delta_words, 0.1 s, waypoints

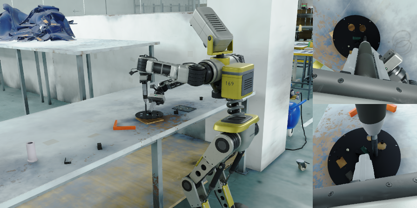R -55 600 1986, -41 57 -71, -86 0 50, 0. L -84 480 1983, 2 100 0, 14 -1 99, 31. Base. Camera 649, -1 27 96, 100 3 0

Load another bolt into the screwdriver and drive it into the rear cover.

R down 7 tipaway 0 L down 5 tipaway 0 close 31 B500500500
